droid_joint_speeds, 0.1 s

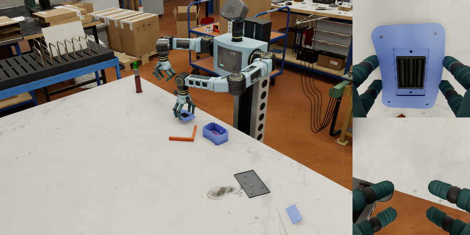R joints 90 59 -75 112 -84 104 -56, 433 -236 166, 0 0 -100, 34 -94 0, 35, tips 19 -26 110, 19 26 110, -19 26 110, -19 -25 110. L joints 83 12 -91 83 -96 87 -111, 468 -14 35, 0 0 -100, -100 4 0, 77, tips 19 47 131, 19 -47 131, -19 -47 131, -19 47 131. Torso joints 578. Base. Camera 1422 1207 929, -51 -70 -51, -78 62 -6

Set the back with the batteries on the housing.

[0.00, 0.00, 0.00, 0.00, 0.00, 0.00, 0.00, 0.68, 0.000, 0.000, 0.000, 0.000, 0.000, 0.000, 0.000, 0.000, 0.000, 0.000, 0.000, 0.000, 0.12, -0.02, 0.10, -0.01, 0.10, 0.13, -0.01, 0.44, 0.000, 0.000, 0.000, 0.000, 0.000, 0.000, 0.000, 0.000, 0.000, 0.000, 0.000, 0.000, 0.000, 0.000, 0.000, 0.00]
